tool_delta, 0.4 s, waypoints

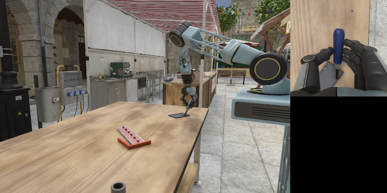R 382 337 1642, 17 92 35, 90 0 -44, 25, tips 0 -26 175, 30 22 178, 0 22 178, -30 22 178. Base. Camera 1177, 0 16 99, 100 0 0

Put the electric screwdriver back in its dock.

R488493496499500501485t500525490i500486495m500487495r500485495 B500500500
